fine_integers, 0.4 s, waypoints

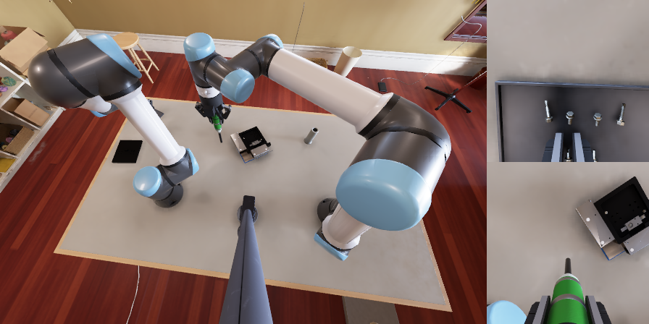R 318 169 318, 3 1 -100, 0 -100 -1, 31. L 538 692 28, 1 0 -100, -93 37 -1, 8. Camera -100 7 842, 42 5 -91, 12 -99 0
31826,16898,31841,-31356,21,-503,3104,53781,69208,2819,-17655,25890,-44,788

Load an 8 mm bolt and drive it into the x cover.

31859,16869,31911,-31356,25,-510,26,53762,69191,2624,-17657,25884,-29,491
